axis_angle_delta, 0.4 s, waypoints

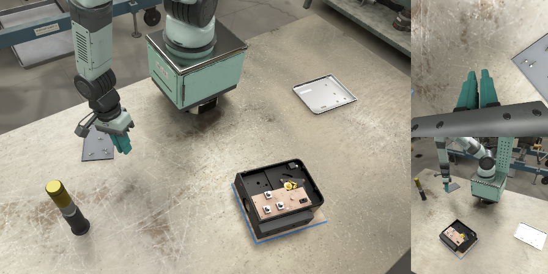R 146 -344 90, 27 6 -96, -83 -49 -27, 10. Camera 662 -489 829, -46 40 -80, 57 82 8

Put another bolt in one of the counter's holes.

position: -6.5 -1.6 -1.2; rotation: 0.13 0.22 -0.97 36.3; gripper: 1.0
